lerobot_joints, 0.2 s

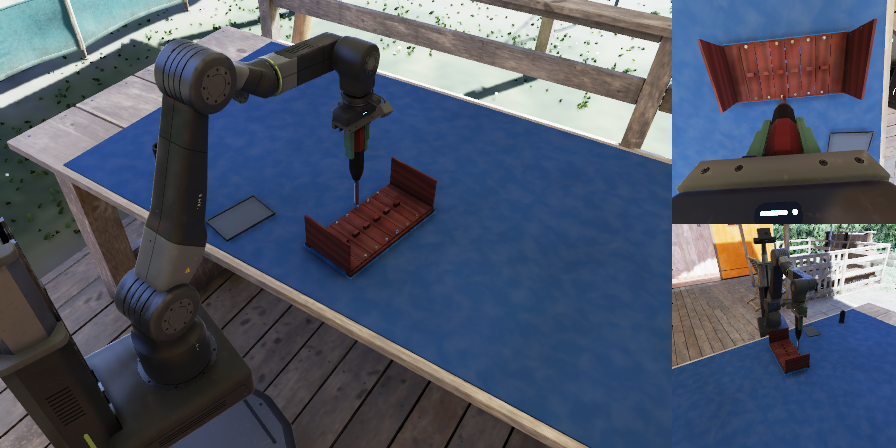R joints -14 32 64 0 84 97, 603 69 199, 0 0 -100, -99 -13 0, 34. Torso joints 303. Base. Camera -75 -755 958, 44 59 -68, 79 -61 -2
{"j1.pos": -14.0, "j2.pos": 32.4, "j3.pos": 63.9, "j4.pos": 0.5, "j5.pos": 83.6, "j6.pos": 96.6, "grip.pos": 31, "t1.pos": 302.7, "forward.pos": 0.0, "left.pos": 0.0, "turn_left.pos": 0.0}

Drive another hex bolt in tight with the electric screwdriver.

{"j1.pos": -13.9, "j2.pos": 33.1, "j3.pos": 63.5, "j4.pos": 0.4, "j5.pos": 83.1, "j6.pos": 96.5, "grip.pos": 0, "t1.pos": 302.9, "forward.pos": 0.0, "left.pos": -0.1, "turn_left.pos": 0.0}
